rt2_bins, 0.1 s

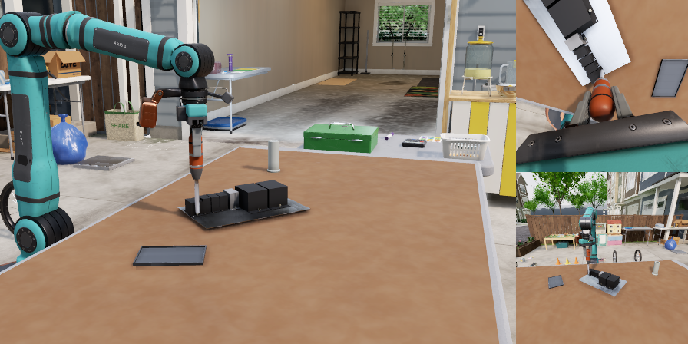R 608 -92 185, 0 0 -100, 49 -87 0, 35. Camera 1116 -1372 475, -25 94 -25, 97 26 0

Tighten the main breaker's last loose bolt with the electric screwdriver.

0 128 128 127 128 128 128 198
